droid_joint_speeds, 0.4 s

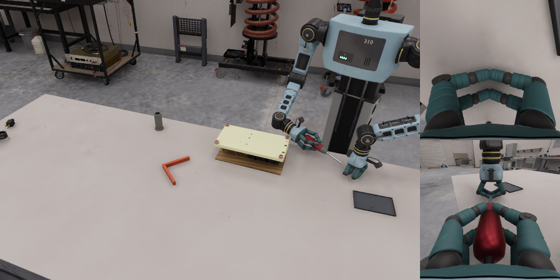R joints -9 10 -14 86 94 -69 -12, 360 0 57, 10 98 -16, 99 -10 0, 5, tips 20 -11 130, 19 11 129, -19 6 128, -19 -8 128. L joints 59 47 -100 103 59 -66 -123, 385 197 -7, 0 3 -100, 99 -12 0, 0, tips 19 5 108, 19 -6 108, -19 -5 108, -19 4 108. Torso joints 741. Base. Camera 1558 374 929, -62 -52 -59, -65 76 0

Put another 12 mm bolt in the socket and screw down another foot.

[0.00, 0.00, 0.00, 0.00, 0.00, 0.00, 0.00, 1.00, 0.000, 0.000, 0.000, 0.000, 0.000, 0.000, 0.000, 0.000, 0.000, 0.000, 0.000, 0.000, 0.00, 0.00, 0.00, 0.00, 0.00, 0.00, 0.00, 0.97, 0.000, 0.027, 0.014, 0.000, -0.033, 0.018, 0.000, -0.032, 0.018, 0.000, 0.035, 0.017, 0.000, 0.000, 0.000, 0.000]
